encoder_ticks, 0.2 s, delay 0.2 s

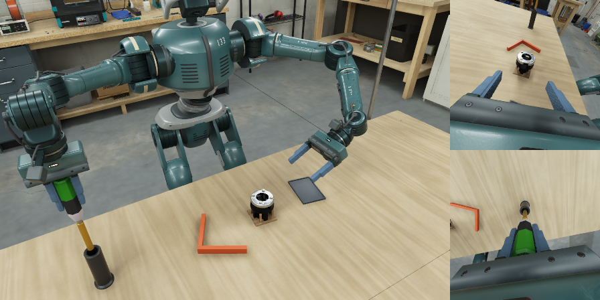R joints 102 58 -86 60 88 -105 3, 517 -492 272, 0 0 -100, -2 -100 0, 30. L joints 85 45 -108 78 -17 51 -97, 525 113 126, 0 -89 -46, -100 0 0, 91. Torso joints 348. Base. Camera 1119 -418 721, -75 35 -56, 46 89 -5
3205,2708,1074,2728,3052,849,2078,30,3013,2559,816,2935,1853,2629,940,91,348,0,0,2048

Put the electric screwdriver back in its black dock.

3196,2727,1021,2759,3075,906,2089,10,3027,2564,814,2945,1851,2630,952,91,339,0,0,2048
